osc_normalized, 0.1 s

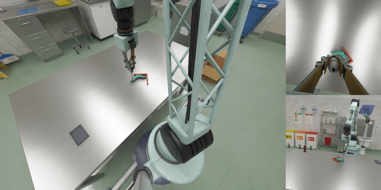R 600 -44 178, -1 -2 -100, 33 -94 2, 34. Base. Head -30 56. Camera 42 174 666, 48 -28 -83, -50 -86 0

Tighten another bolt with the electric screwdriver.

[0.025, -0.004, -0.001, 0.000, 0.000, -0.047, 1.00, 0.000, 0.000, 0.000, 0.000, 0.000]
